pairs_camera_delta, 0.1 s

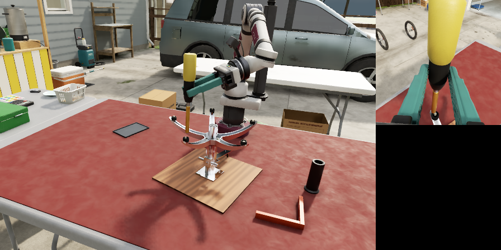R 4 -94 732, -90 41 -16, -33 -39 86, 29. Camera 557, 3 -92 -40

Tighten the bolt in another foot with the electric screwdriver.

position x=+5 y=+3 z=-6 rotation rx=+0.2 ry=-7.3 rz=-3.2 grip=-29
